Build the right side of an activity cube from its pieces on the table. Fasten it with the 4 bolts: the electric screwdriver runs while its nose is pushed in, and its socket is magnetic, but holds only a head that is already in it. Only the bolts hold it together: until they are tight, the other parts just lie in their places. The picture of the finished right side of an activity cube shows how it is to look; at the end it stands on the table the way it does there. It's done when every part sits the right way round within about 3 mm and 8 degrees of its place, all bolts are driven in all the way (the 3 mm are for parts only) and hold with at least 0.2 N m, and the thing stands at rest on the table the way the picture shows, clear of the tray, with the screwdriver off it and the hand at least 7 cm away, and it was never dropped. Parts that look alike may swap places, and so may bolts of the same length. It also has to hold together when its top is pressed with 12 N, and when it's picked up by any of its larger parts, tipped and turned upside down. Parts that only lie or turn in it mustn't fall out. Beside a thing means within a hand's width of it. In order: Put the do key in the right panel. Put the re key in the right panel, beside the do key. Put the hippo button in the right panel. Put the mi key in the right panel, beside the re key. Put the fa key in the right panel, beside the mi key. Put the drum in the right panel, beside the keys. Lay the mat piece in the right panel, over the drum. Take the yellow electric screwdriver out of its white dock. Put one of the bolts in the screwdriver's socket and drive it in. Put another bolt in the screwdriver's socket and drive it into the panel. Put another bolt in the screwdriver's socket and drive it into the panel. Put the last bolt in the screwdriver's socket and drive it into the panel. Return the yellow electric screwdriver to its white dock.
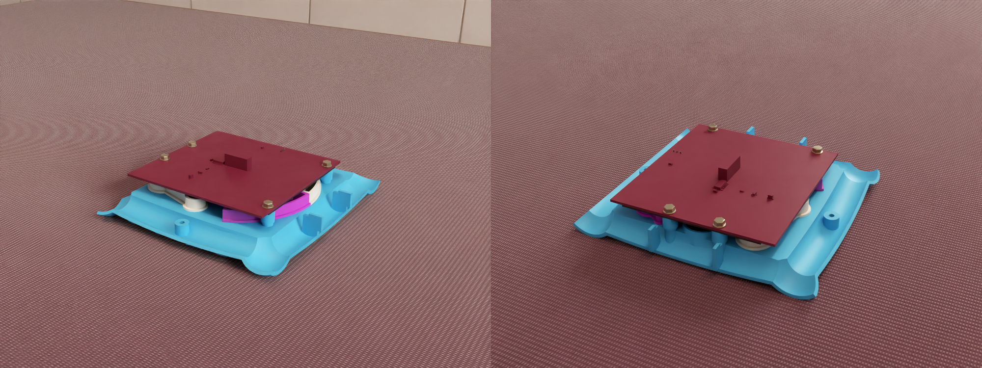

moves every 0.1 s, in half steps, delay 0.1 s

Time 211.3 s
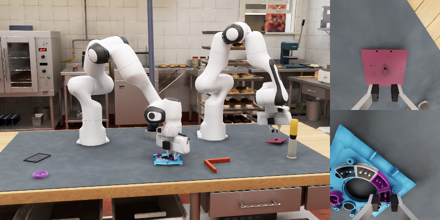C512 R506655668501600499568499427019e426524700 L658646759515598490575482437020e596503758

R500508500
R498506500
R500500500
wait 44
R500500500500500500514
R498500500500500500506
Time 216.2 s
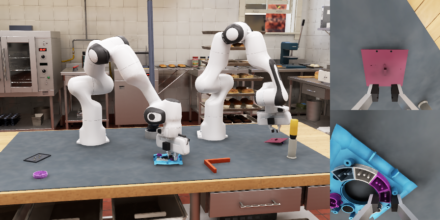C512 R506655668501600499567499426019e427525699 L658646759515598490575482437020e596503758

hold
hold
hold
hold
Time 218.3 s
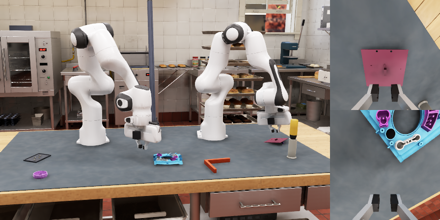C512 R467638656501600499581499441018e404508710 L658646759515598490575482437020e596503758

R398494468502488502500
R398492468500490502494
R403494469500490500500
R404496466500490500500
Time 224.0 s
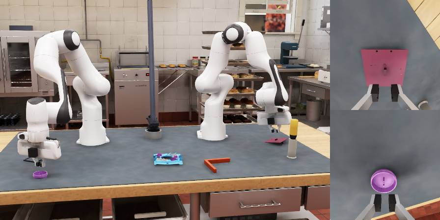C512 R360649621500600500595500468012e363517704 L658646759515598490575482437020e596503758

R496540501
R500532500
R500522500
R500512500
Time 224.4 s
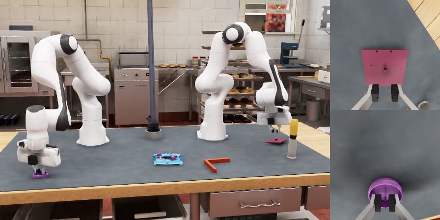C512 R359657622500600501595500468012e361522700 L658646759515598490575482437020e596503758

R500506498
hold
hold
R500498500500502500497
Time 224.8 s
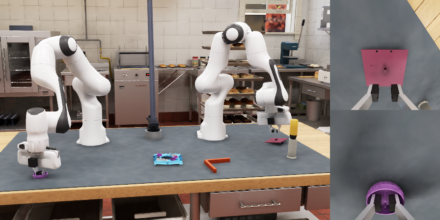C512 R359659622500600501595500468012e360523698 L658646759515598490575482437020e596503758

hold
R500500500500500500497
hold
R500502500500500500497
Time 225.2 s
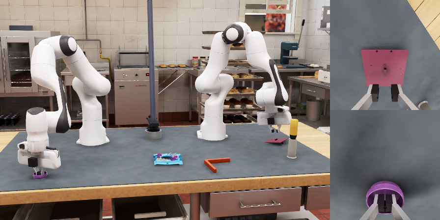C512 R359659622500600500594500467003e361523699 L658646759515598490575482437020e596503758

hold
hold
R500502500500500500506
hold
hold
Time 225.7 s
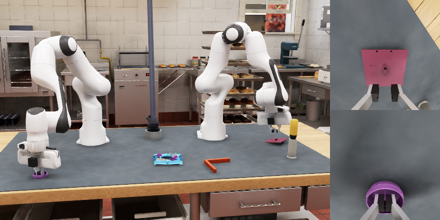C512 R359659622500600500595500467002e360523699 L658646759515598490575482437020e596503758

hold
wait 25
R500496502
R505478503
R516458507500502500500
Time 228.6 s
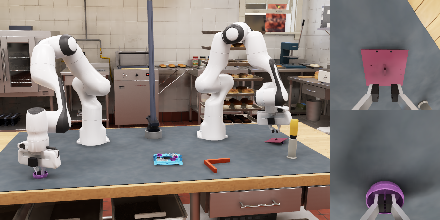C512 R359658622500600501594500467002e361523699 L658646759515598490575482437020e596503758

R543448517500510500500
R563452527500518500500
R570464529500528500500
R565474526500536500500
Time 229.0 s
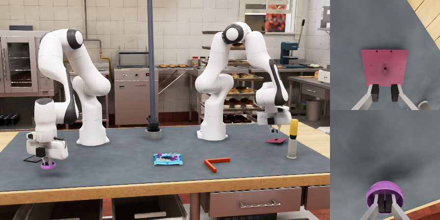C512 R369648626500600500591500458002e366515705 L657645759515598490575482437020e596503758

R563480525500538500500
R561482523500536498500
R561488523500536498500
R563492523500536500500
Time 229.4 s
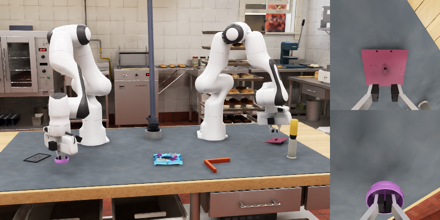C512 R383644631500600499575499434002e375509709 L658645759515598490575482437020e596503758

R563494525500536500500
R561492525500536498500
R561490523500536498500
R561490525500536500500
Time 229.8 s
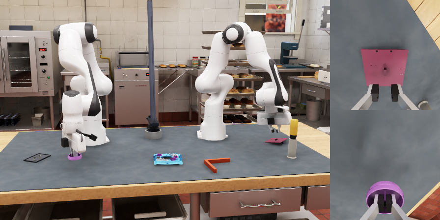C512 R396642636500600498553498415002e382506712 L658646759515598490575482437020e596503758

R561490525500536500500
R561492525500536498500
R563494525500536498500
R563494527500536498500
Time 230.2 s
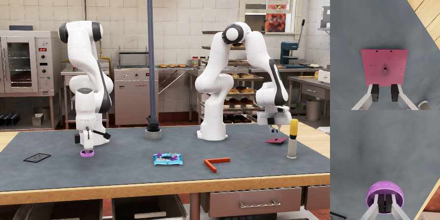C512 R409640642500600498527498404002e389504715 L658645759515598490575482437020e596503758

R563494527500536498500
R563496527500536498500
R563496527500538500500
R563494527500538498500
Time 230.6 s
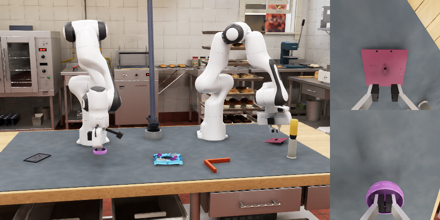C512 R423639647500600497499497400002e394502718 L658646759515598490575482437020e596503758

R563496525500536498500
R561498525500536498500
R561498525500536498500
R563500527500536498500
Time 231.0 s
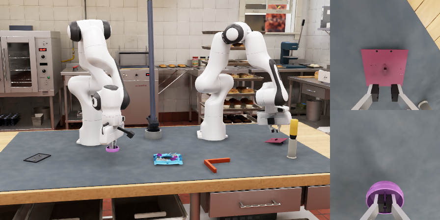C512 R437638653500600496470496405002e399502720 L658646759515598490575482437020e596503758

R563500527500536498500
R563500527500536498500
R563500527500536498500
R564502529500536498500
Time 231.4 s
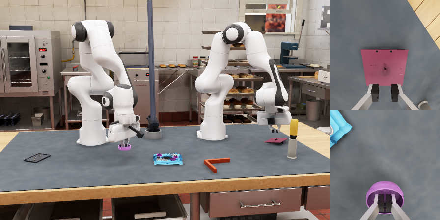C512 R450638658500600495445496417002e403502721 L658646759515598490575482437020e596503758

R561500525499538496500
R561500523499538496500
R563502523500536498500
R565504524500536498500
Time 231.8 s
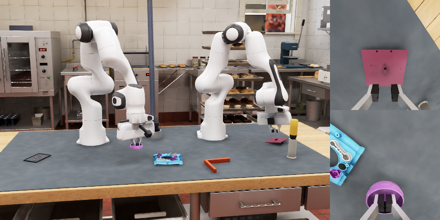C512 R464638663500600495423497436002e408503721 L658646759515598490575482437020e596503758

R565504524499536496500
R563506523499536496500
R563510525500536498500
R565512524500538498500
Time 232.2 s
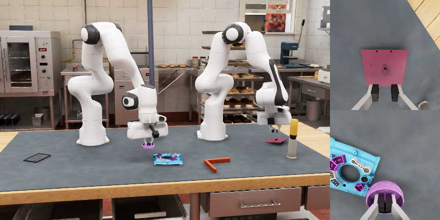C512 R477639668500600494408498460002e414505720 L658646759515598490575482437020e596503758

R565516526499536496500
R565522526499534496500
R566534528500528498500
R562542527500520498500
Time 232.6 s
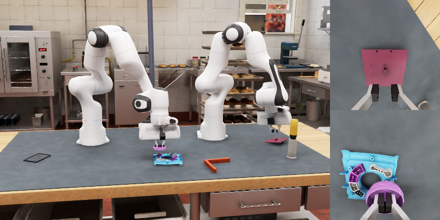C512 R492644674500600494401499487002e423509718 L658645759515598490575482437020e596503758

R539542518500510498500
R518532506500504498500
R504518499
hold
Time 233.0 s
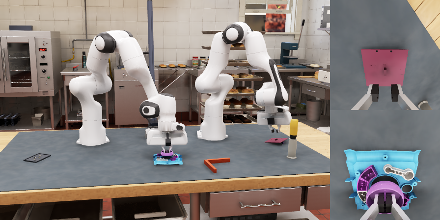C512 R499651677500600494400500494002e431515716 L658646759515598490575482437020e596503758

hold
hold
hold
R500500500
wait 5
R500500500500502500500
hold
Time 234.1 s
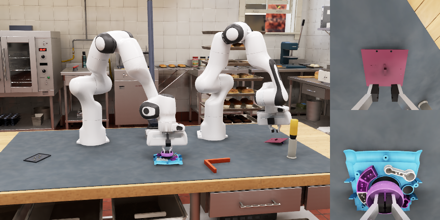C512 R499652677500600494400500494002e432516715 L658646759515598490575482437020e596503758

hold
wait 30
R498504500498500502500
R498508500
R500510500
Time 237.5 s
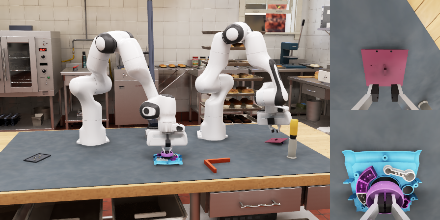C512 R499652677499600493400499495002e432516715 L658646759515598490575482437020e596503758

R500508498
R500508500
R500510500
R498510500
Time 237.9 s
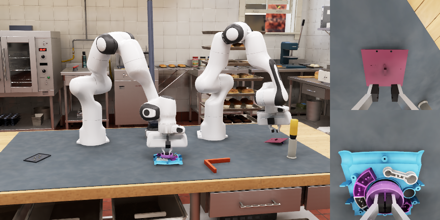C512 R499654676499600493400499495002e433517715 L658646759515598490575482437020e596503758

hold
R500502500
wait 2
R500502502
hold
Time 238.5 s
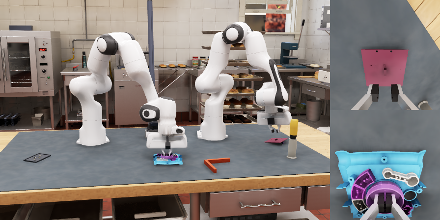C512 R498655676499600493400499495002e434518715 L658646759515598490575482437020e596503758

R501502504502500500500
R500502502504500499500
R500502500506500501500
R500502500508500500500
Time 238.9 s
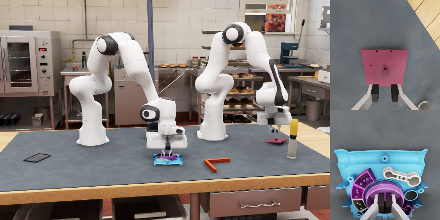C512 R499656677499600495400499495002e434518714 L658646759515598490575482437020e596503758

R500504500508500500500
R500506500
R500508500
R500508500
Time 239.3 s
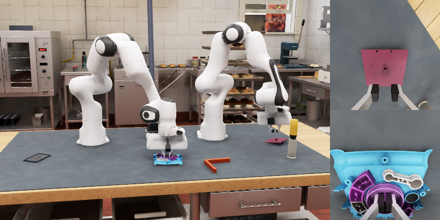C512 R499657677499600499400499495002e433519711 L658646759515598490575482437020e596503758

R500506500
R500506500
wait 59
R498506500500500500515 L502506500
R498506500500500500507 L503520497
R500504500 L503534493
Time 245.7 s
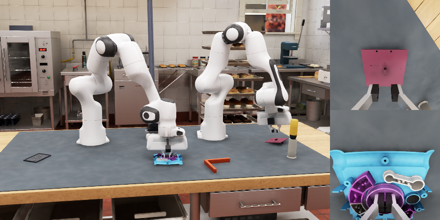C512 R499657677499600499400499495007e433519711 L658646759515598490575482436020e596503757

R500498500 L503540493500502502500
L503536495
L503528497500500500500
R500496500 L502520498
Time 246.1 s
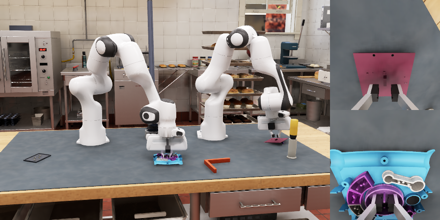C512 R498658677499600499400499495009e433519711 L658654758514599490575483436020e602509749

R500494500 L502514500
R500484500 L502506500500500500480
R500468498
R487452495500502500500
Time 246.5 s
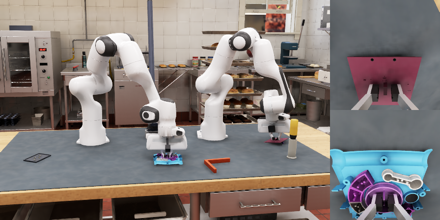C512 R498656677499600499400499495009e432518712 L659657758515598490575483436020e604511746

R459442489
R432444483500506500500
R416452480500512500500
R404462483502516502500 L500500500
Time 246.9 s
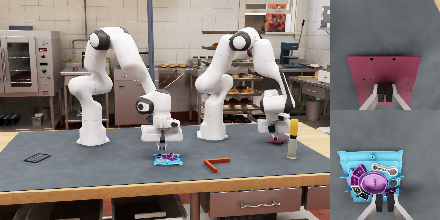C512 R491645675500600499400500497009e423510717 L659657758515598490575483436004e604511746

R400466484502518502500
R398472486500520502500
R397478489500520502500
R395482491502520502500
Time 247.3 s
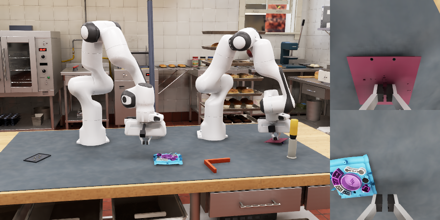C512 R470637672500600499400500510009e412502725 L659657758515598490575483436004e604511746

R395484491502518500500
R394486495500518500500
R393488500500520502500
R392492504500520502500
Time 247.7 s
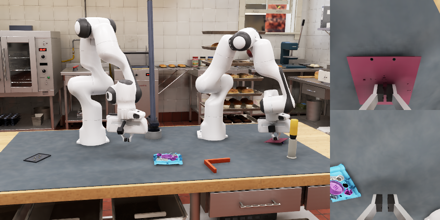C512 R448634670500600499403500523009e403498734 L659657758515598490575483436004e604511746

R390496504500520502500
R390498504500520502500
R393500506500520502500
R395500507500520502500
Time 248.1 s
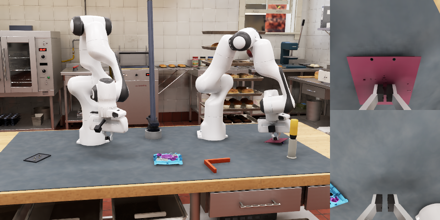C512 R424632671500600500407500537009e396496742 L659657758515598490575483436004e604511746

R395500507500520502500
R395502509500520502500
R394508514500520502500
R393512516500518502500
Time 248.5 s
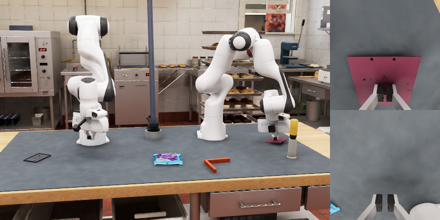C512 R402632673500600500413500550009e391495747 L659657758515598490575483436004e604511746

R393516518500520502500
R395516518500520502500
R396518520500520502500
R398518521500520502500
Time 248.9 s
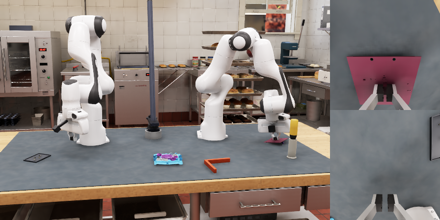C512 R380635677500600500421500562009e388495747 L659657758515598490575483436004e604511746

R401520525500520502500
R401526526500520502500
R400532529500518502500
R404538530500516502500
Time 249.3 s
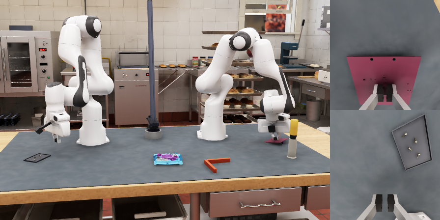C512 R359639682500600500431500572009e383496741 L659657758515598490575483436004e604511746

R414544530500512502500
R434546523500508502500
R458542516
R479532509
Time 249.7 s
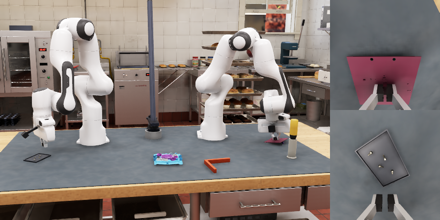C512 R342647688501600500437501578009e378500728 L659657758515598490575483436004e604511746

R491518504
hold
hold
hold
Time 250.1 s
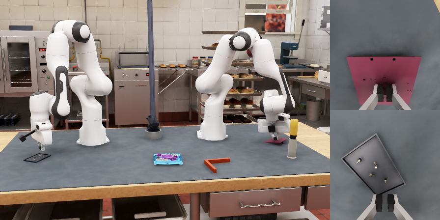C512 R339651689500600500438500578009e374502722 L659657758515598490575483436004e604511746

hold
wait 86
L500498500
L499484494
L497466486
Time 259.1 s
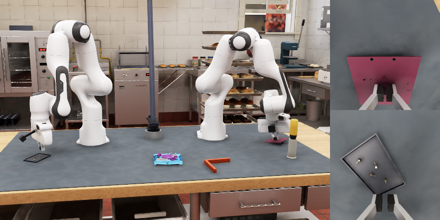C512 R339651689500600500438500578009e374502722 L659657758515598490575483436004e604511746

L489456459502506500500
L477458435504514499500
L472466420503526497500
L468474423505534497500
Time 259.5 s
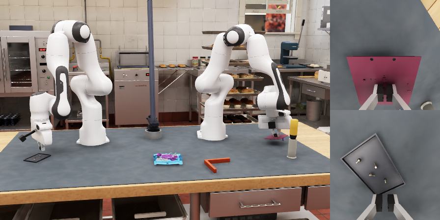C512 R339651689500600500438500578009e374502722 L656649750514599491572484432004e596505751

L468478431506538499500
L468482440506538499500
L469484444505538497500
L469486445505538497500
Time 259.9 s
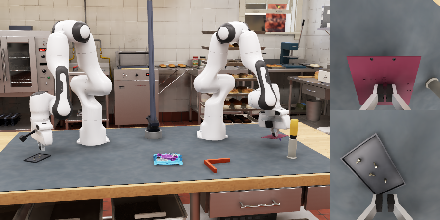C512 R339651689500600500438500578009e374502722 L649644735513599492551486415004e588502754

L468488448504538499500
L466490448504538499500
L466490448504540499500
L466490448504540499500
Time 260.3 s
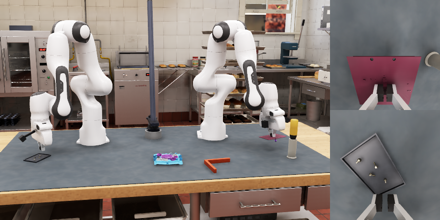C512 R339651689500600500438499578009e374502722 L642642723512599492525490404004e584500755

L462488451504538499500
L458490452505538497500
L459490454503538497500
L457490456504538499500
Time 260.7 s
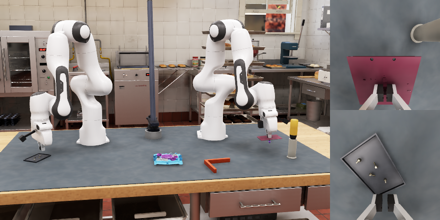C512 R339652689500600500438499578009e374502722 L634640712511599493495494400004e580499756

L455490457504538501500
L455492457504538499500
L454492459504538499500
L454492459504538499500
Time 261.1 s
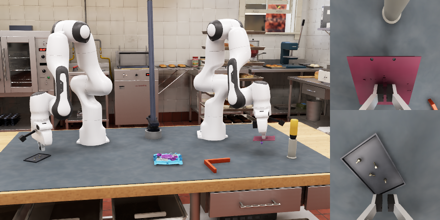C512 R339652689500600500438499578009e374502722 L625638703510599493467497406004e578498758

L454492459504538501500
L452494462504538501500
L451494464504538499500
L449496464504538499500
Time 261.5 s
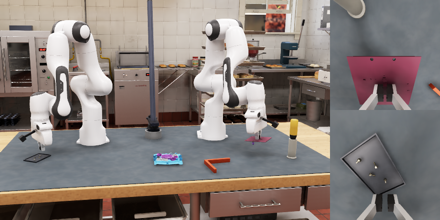C512 R339652689500600500438499578009e374502722 L614637695509599494441501419004e576498758

L447496465504538499500
L446498469504538501500
L446498469504540501500
L446496469504538499500
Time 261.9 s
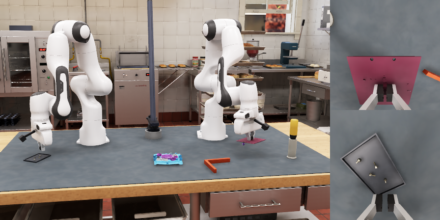C512 R339652689499600500438499578009e374502722 L603636687508600495420503439004e573498757

L444496472502538500500
L444496472502538502500
L443496474504538501500
L443496474504538499500
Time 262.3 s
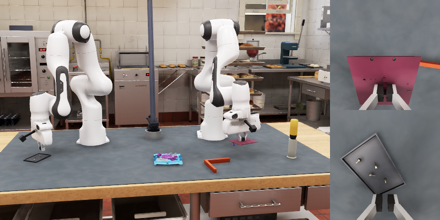C512 R339652689499600500438499578009e374502722 L591636681507600495406505465004e570499755

L441496476502538500500
L440496481502538502500
L441498483502538502500
L438498481502538500500
